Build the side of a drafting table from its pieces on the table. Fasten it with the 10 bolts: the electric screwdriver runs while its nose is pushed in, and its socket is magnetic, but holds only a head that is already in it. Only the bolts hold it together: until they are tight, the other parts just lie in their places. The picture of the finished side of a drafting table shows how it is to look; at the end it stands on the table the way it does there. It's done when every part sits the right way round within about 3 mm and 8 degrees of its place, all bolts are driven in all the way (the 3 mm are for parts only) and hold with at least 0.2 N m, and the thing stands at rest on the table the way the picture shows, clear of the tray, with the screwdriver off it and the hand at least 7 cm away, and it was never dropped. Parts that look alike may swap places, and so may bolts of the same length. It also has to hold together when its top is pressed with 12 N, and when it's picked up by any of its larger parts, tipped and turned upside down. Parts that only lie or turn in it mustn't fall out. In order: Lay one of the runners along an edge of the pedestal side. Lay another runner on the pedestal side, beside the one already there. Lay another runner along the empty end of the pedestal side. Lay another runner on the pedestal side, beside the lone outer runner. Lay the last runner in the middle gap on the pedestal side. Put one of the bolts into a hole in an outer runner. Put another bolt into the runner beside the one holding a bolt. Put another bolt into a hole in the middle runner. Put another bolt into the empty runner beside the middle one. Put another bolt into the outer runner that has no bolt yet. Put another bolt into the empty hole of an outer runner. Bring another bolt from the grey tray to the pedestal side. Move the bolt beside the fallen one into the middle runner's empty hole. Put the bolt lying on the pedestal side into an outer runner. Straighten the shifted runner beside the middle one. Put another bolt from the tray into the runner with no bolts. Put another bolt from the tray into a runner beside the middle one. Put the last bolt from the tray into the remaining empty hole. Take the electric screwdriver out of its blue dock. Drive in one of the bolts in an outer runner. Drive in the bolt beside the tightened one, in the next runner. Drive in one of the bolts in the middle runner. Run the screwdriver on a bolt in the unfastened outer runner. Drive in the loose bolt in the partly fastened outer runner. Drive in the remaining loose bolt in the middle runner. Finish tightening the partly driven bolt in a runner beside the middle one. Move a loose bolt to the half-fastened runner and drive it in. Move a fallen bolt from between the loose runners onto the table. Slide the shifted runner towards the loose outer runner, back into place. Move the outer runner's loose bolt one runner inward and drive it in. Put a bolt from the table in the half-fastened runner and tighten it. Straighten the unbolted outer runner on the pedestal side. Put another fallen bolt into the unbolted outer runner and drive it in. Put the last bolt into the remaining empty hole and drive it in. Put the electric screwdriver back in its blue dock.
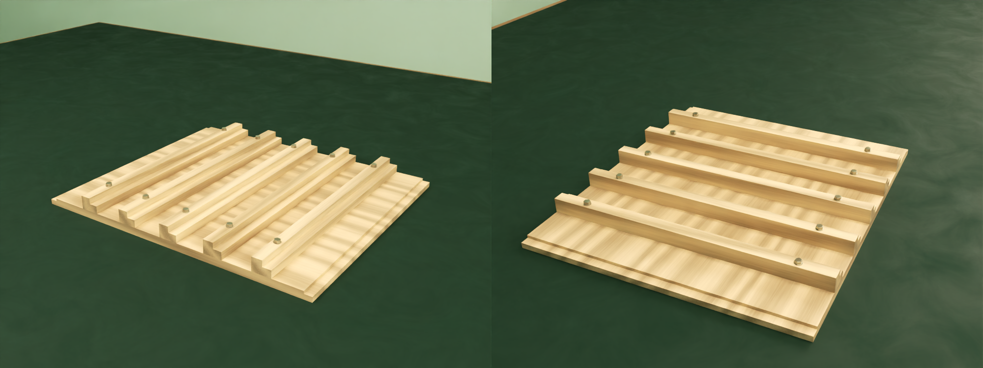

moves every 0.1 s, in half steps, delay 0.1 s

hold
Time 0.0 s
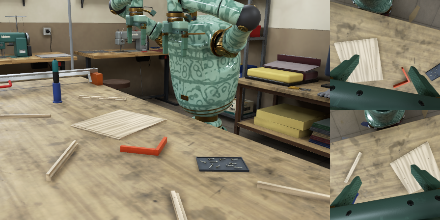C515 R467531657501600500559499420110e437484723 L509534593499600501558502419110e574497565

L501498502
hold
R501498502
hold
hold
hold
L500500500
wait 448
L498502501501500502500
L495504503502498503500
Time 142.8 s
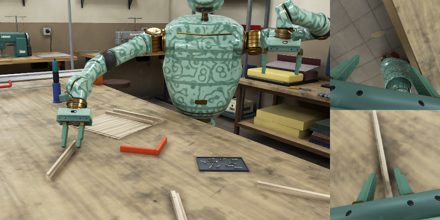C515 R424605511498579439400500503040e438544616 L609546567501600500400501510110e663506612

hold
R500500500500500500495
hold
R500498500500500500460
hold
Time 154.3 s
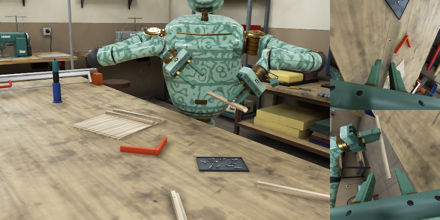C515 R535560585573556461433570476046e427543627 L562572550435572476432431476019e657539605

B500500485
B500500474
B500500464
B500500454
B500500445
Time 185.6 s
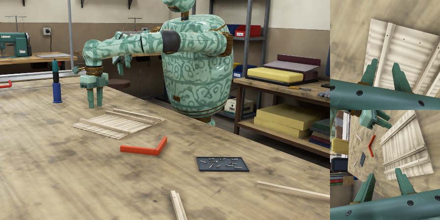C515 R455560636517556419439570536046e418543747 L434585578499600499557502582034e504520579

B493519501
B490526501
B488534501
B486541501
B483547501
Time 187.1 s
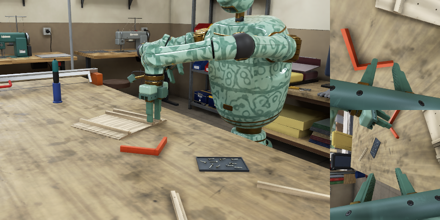C515 R516560593518556419438570535046e475543704 L495585534499600499556502583034e564520538

B490528501
B493520501
B496512500
hold
hold
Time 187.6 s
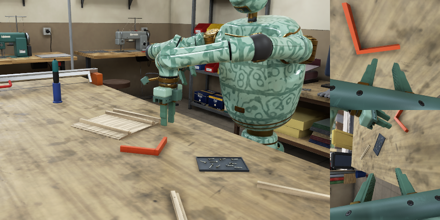C515 R526560585518556420438570535046e487543696 L506585527499600499556502583034e576520529

hold
hold
hold
hold
hold
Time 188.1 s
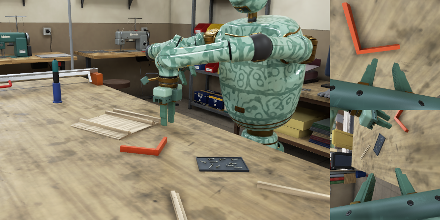C515 R526560585518556419438570535046e487543696 L505585527499600499556502583034e576520529

hold
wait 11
L507498496
L514498488
L527496475500498500500
L538496463500498500504
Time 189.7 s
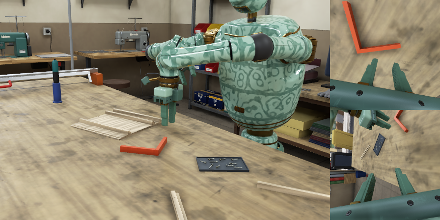C515 R526560586519556419438570535046e487543696 L506585526499600498556502583034e577520528

L551496451500496500500
L564496440500496500510
L572492432500496500500
L576490427500496500508
L576492427502494499500
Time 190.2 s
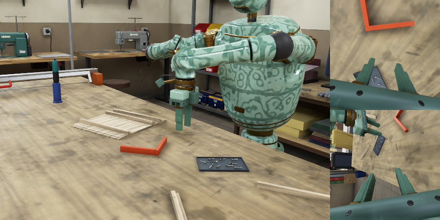C515 R526560585519556419438570535046e487543696 L520584512499600498553502585045e591518517

L574494427
L573492429500496500500
L574492431499494498500
L576492430
L576492427500496500505
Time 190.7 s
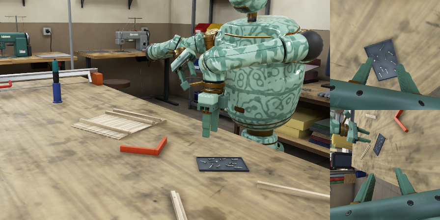C515 R526560586519556419438570535046e487543696 L540582493499600498550502587053e609516509

L577492429500494500500
L577492429500494500497
L575492428500496500500
L575492428499496498500
L576492430499496498500
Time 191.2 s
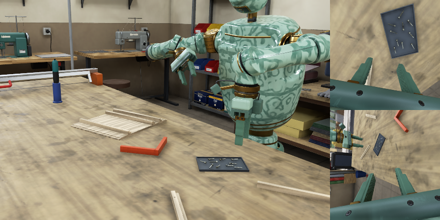C515 R526560586519556419438570535046e487543696 L560581474498600499546502589055e624516505

L571492433500494500500
L560494443
L551496454499496498500
L537498465499498498500
L523498477
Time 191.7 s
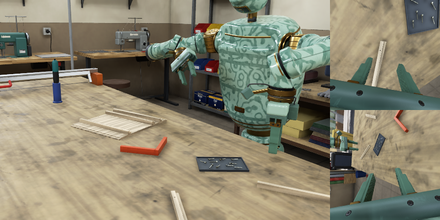C515 R526560585518556419438570535046e487543696 L577579457499600499542502591055e630517505

L512498489
hold
hold
hold
hold
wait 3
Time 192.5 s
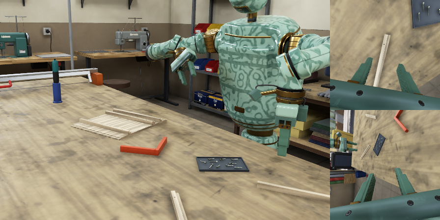C515 R526560585518556419438570535046e487543696 L580579454499600498542502591055e631517505

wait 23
L501500502500500500503
L504506499
L507512496500500500492
L510526493
L514542493500500500486
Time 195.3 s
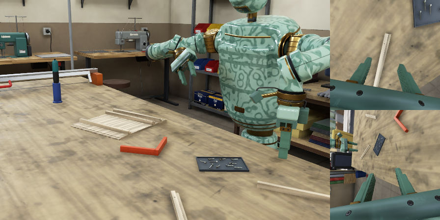C515 R526560586518556419438570535046e487543696 L581581453499600498542502591051e631518505

L522554490
L525562488500500500497
L524560489
L516554492
L511542495498498501500
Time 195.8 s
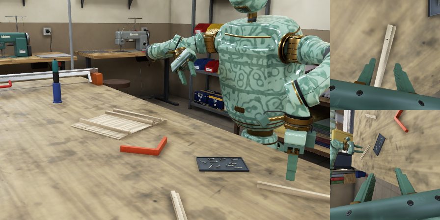C515 R526560585518556419438570535046e487543696 L586596450500600499542501591041e631525504

L506534498498498501496
L502528499
L500524500
L500516500
L501508502
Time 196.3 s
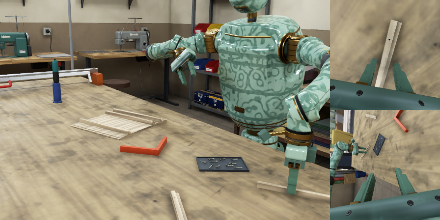C515 R526560585518556419438570535046e487543696 L587605450499600498541502591037e630529505

L501502502
hold
hold
L500500500500500500463
hold
hold
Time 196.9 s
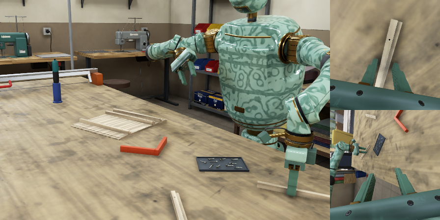C515 R526560585518556419438570535046e487543696 L587605450499600498541502591019e630530505

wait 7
L500496500
L500488500
L503476501
L503456501
L501440502
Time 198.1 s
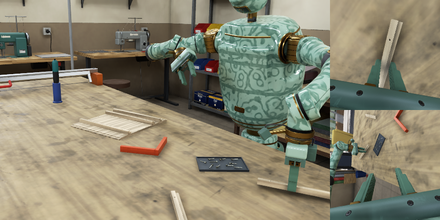C515 R526560585518556419438570535046e487543696 L587602450499600498541502591019e630529504

L500422500
L500414500
L501420502
L501436502
L501458502
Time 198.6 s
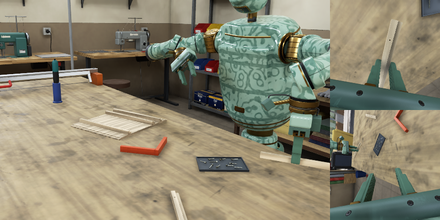C515 R526560586518556419438570535046e487543696 L587583450499600498541502591019e634520505

L498474501
L498488501
hold
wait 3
B501497500
B504490500
